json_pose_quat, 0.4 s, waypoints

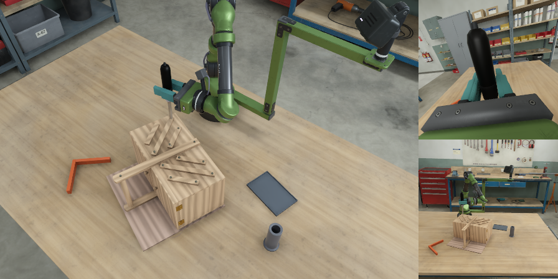R 288 6 1068, 18 -98 -1, -98 -18 0, 34. Camera 813 622 1745, -50 -41 -76, -63 77 0
{"arm": {"position": [0.288, 0.006, 1.068], "rotation": [0.450, 0.545, -0.454, 0.543], "gripper": 0.034}}

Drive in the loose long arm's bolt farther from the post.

{"arm": {"position": [0.288, 0.006, 1.066], "rotation": [0.451, 0.543, -0.454, 0.544], "gripper": 0.000}}
